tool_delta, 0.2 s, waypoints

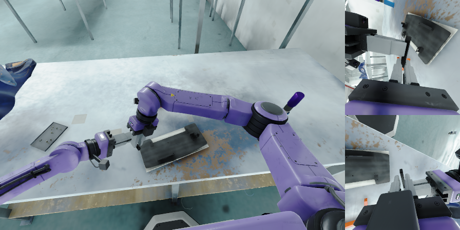R -136 523 280, -35 89 -27, -71 -45 -55, 16. L -174 531 306, 71 42 56, -33 91 -26, 10. Base. Camera 674, 0 78 62, 100 0 0

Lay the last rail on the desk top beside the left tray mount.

R500500505500500500500 L500500500500500500490 B500500500
